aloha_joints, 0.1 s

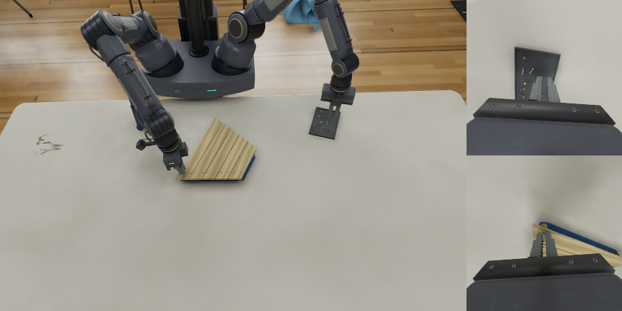R joints -8 60 12 74 -27 53 -63, 559 -29 53, -1 14 -99, -100 -9 0, 6. L joints 43 26 -10 104 -14 35 -56, 306 519 41, 0 0 -100, 27 96 0, 9. Torso joints 478. Base. Camera 1290 173 1011, -63 -2 -77, 1 100 -4
[0.749, 0.454, -0.172, 1.816, -0.246, 0.613, -0.977, 0.08, -0.142, 1.047, 0.203, 1.293, -0.466, 0.929, -1.106, 0.05, 0.478, 0.000, 0.000, 0.000]

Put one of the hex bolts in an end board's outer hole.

[0.748, 0.454, -0.174, 1.817, -0.245, 0.613, -0.970, 0.09, -0.142, 1.046, 0.204, 1.294, -0.466, 0.929, -1.106, 0.00, 0.478, 0.000, 0.000, 0.000]
